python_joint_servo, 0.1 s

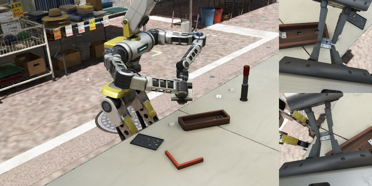R joints 91 45 -107 92 -43 62 -87, 417 -100 120, -29 64 -71, 91 42 1, 29. L joints 87 27 -106 115 -130 37 42, 404 -73 111, 30 -64 -71, -91 -41 -1, 30. Torso joints 363. Base. Camera 1095 -1502 930, -51 74 -43, 84 54 -6
right.servo_j([1.581, 0.793, -1.876, 1.607, -0.747, 1.080, -1.518])
right.gripper.move(0.029)
left.servo_j([1.515, 0.464, -1.854, 2.011, -2.275, 0.653, 0.737])
left.gripper.move(0.030)
torso.move(0.363)
base.move(0.000, 0.000, 0.000)

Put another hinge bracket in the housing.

right.servo_j([1.581, 0.794, -1.876, 1.607, -0.747, 1.082, -1.518])
right.gripper.move(0.027)
left.gripper.move(0.044)
